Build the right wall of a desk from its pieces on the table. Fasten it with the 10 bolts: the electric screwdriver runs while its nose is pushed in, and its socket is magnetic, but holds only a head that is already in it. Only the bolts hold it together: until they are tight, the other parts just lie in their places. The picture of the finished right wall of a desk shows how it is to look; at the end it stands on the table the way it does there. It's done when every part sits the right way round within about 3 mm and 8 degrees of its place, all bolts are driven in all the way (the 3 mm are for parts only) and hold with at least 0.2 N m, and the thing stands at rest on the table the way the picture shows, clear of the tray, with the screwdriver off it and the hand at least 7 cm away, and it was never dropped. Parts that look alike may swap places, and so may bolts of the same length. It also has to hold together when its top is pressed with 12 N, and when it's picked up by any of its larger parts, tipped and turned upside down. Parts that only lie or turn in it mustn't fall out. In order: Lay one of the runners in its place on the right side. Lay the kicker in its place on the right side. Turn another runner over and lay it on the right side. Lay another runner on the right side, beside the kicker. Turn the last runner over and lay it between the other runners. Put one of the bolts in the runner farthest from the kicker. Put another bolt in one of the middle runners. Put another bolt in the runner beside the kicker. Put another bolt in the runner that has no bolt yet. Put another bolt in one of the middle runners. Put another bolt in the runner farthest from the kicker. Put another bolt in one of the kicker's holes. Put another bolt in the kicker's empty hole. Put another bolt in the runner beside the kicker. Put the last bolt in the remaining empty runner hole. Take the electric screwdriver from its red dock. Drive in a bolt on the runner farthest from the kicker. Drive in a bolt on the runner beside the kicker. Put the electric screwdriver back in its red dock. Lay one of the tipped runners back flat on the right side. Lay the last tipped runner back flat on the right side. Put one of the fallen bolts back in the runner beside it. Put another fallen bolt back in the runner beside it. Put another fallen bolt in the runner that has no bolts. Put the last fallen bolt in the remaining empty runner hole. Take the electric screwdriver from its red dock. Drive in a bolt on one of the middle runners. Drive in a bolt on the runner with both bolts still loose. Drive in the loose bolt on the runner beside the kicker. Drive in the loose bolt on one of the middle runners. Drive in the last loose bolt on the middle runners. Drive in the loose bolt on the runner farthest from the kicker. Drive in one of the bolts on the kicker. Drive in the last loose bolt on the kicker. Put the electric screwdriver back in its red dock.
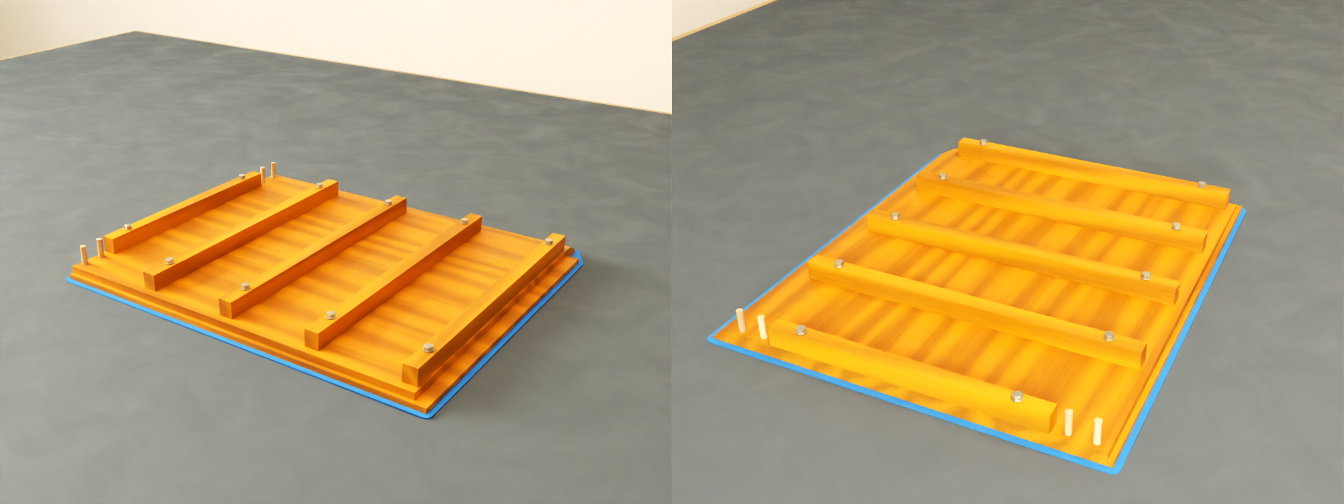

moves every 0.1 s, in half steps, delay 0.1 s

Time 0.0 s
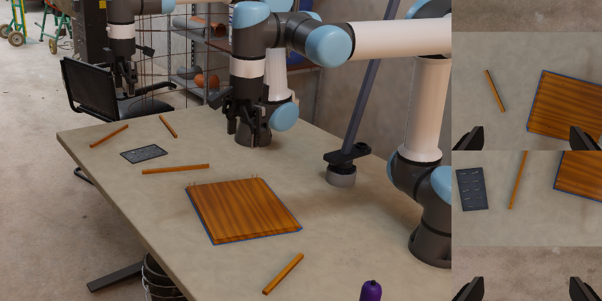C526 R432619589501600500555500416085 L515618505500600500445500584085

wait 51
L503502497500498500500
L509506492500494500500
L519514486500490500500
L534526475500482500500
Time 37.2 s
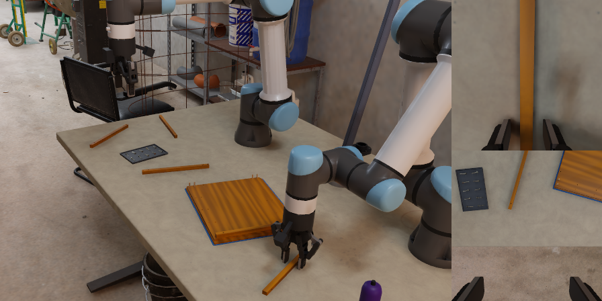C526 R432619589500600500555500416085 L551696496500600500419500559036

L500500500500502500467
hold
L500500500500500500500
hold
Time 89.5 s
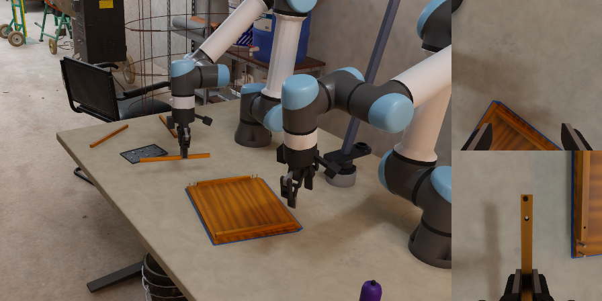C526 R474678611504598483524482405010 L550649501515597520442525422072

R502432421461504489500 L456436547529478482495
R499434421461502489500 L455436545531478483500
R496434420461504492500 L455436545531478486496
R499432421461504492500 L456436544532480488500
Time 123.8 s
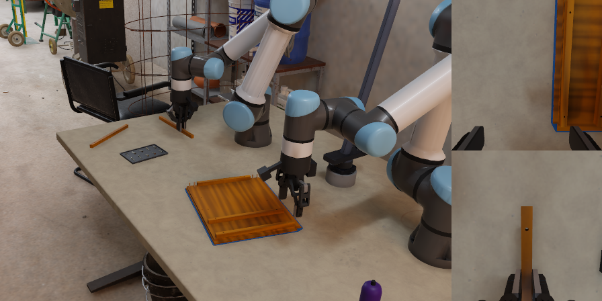C526 R467686682500600501423500436010 L550669513499600501469499595085

R549492414497470500500 L537486419
R549494411497470500500 L534490427
R549494411499470499500 L526492442
R546492411499470499500 L518496463
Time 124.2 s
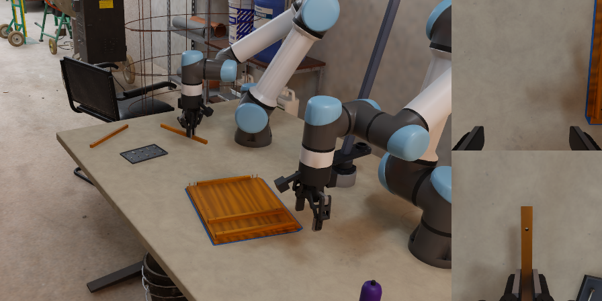C526 R478684663500600501440500420010 L558666496499600500469499595085

R548492409497470500500 L508496479
R549492414496470498500 L502498493
R550492415497470497500
R549492414499470499500
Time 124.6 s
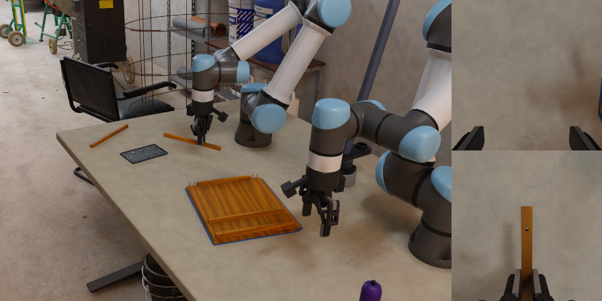C526 R488682644500600501459501409010 L560665490500600500469500595085

R548492412497470500500
R548492412496470498500 L500500500
R546494411497470497500
R548496412499470499500
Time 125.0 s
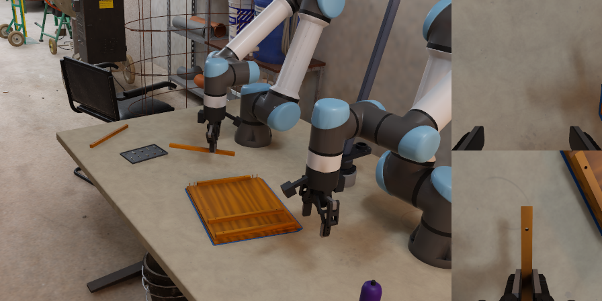C526 R499680626500600501481501402010 L560665490500600500469500595085

R549496411499470499500
R549494411496470498500
R549492414496470498500
R548490412499470499500
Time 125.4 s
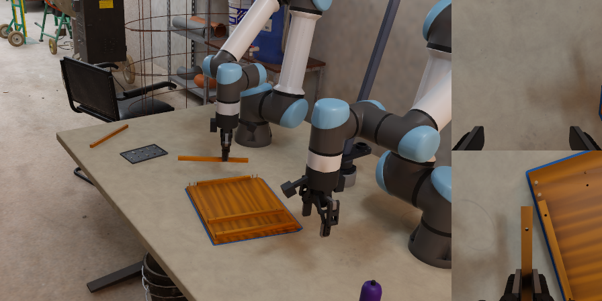C526 R509679607500600501504501400010 L560665490500600499469500595085

R545494415499472499500
R540502424497474497500
R530512441497480497500
R521520457499486499500
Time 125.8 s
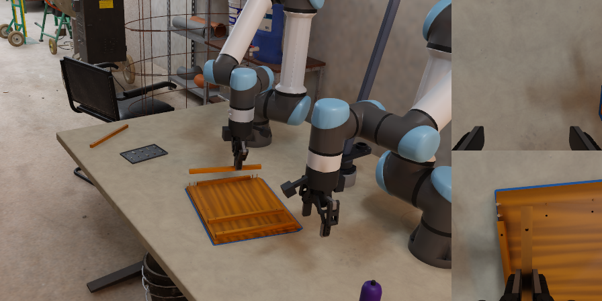C526 R519678590500600501525501403010 L560665490500600499469500595085

R510524475
R503522489497498500500
R499514496
hold
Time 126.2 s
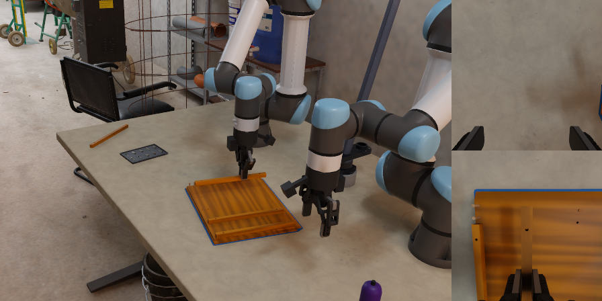C526 R522682584500600501531501405010 L560665490500600500469500595085

hold
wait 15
R500502500
R500508500
R500516500
